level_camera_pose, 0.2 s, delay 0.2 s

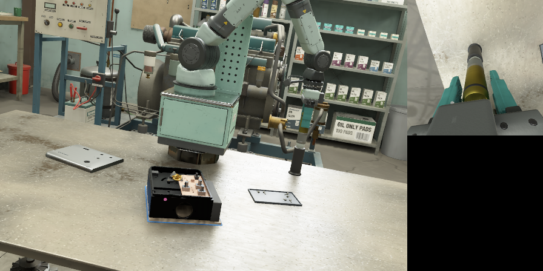R 407 305 1509, 0 100 0, -14 0 -99, 49. Camera 501, 4 26 97, 99 -14 0
R602576627500600500486500401049

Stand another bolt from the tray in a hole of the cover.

R601560623502600503496503400044
